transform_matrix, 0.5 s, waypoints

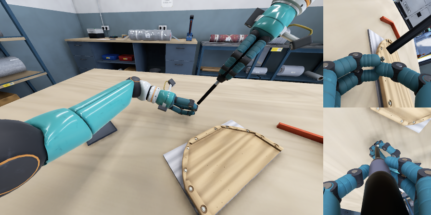R 534 -103 199, -5 46 -89, -92 32 21, 19, tips 0 -17 145, 12 19 146, -12 19 145. L 520 -40 60, 3 -95 -31, -62 -26 74, 0, tips 0 5 128, 12 -4 129, -12 -4 130. Base. Head 12 36. Camera 194 18 298, 79 16 -59, 20 -98 0
right matrix: -0.383 -0.923 -0.045 0.534 -0.830 0.322 0.456 -0.103 -0.406 0.212 -0.889 0.199; gripper: 0.019; thumb: 0.000 -0.017 0.145; index: 0.012 0.019 0.146; middle: -0.012 0.019 0.145
left matrix: 0.783 -0.622 0.030 0.520 -0.172 -0.263 -0.949 -0.040 0.598 0.738 -0.313 0.060; gripper: 0.000; thumb: 0.000 0.005 0.128; index: 0.012 -0.004 0.129; middle: -0.012 -0.004 0.130
base: 0.000 0.000 0.000
head: 0.205 0.629

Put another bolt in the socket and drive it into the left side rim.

right matrix: -0.383 -0.921 -0.075 0.532 -0.833 0.309 0.458 -0.103 -0.399 0.238 -0.886 0.195; gripper: 0.005; thumb: 0.000 0.011 0.129; index: 0.012 -0.008 0.135; middle: -0.012 -0.002 0.136
left matrix: 0.789 -0.614 0.029 0.520 -0.171 -0.264 -0.949 -0.041 0.591 0.744 -0.314 0.060; thumb: 0.000 0.004 0.127; index: 0.012 -0.003 0.129; middle: -0.012 -0.003 0.130
head: 0.204 0.629
